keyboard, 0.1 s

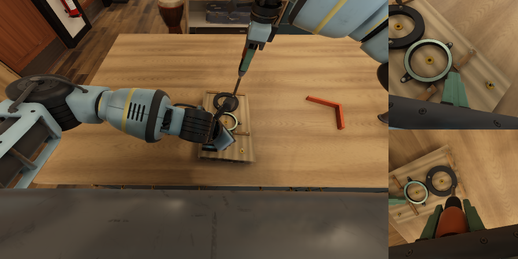R 168 272 420, -3 100 1, 27 0 96, 37. L 120 422 235, 56 76 33, 50 1 -87, 0. Base. Camera 470, 0 86 51, 100 0 0

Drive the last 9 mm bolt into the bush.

R> f3 x36
